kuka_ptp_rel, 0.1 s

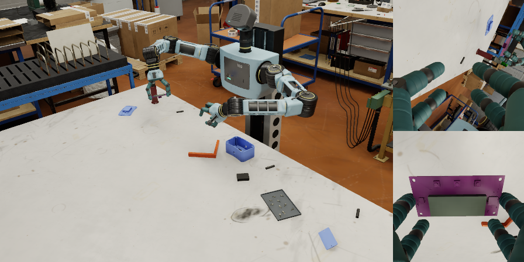R joints 111 56 -98 99 -67 81 78, 497 -187 189, 9 33 -94, -83 55 11, 92, tips 19 -55 131, 19 53 131, -19 45 133, -19 -46 133. L joints 72 72 -69 108 -42 63 -48, 448 152 175, 1 -86 -51, 31 -49 82, 30, tips 19 23 131, 19 -23 131, -19 -23 131, -19 23 131. Torso joints 560. Base. Camera 1310 1264 929, -50 -70 -51, -79 61 -6

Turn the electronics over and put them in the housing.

R: PTP_REL {A1 -2.83, A2 1.55, A3 1.92, A4 1.60, A5 3.45, A6 -3.87, A7 -5.92}
R: GRIP(76.7)
L: PTP_REL {A1 -1.97, A2 -0.12, A3 -0.17, A4 -0.20, A5 4.28, A6 -1.53, A7 2.09}
L: GRIP(30.7)
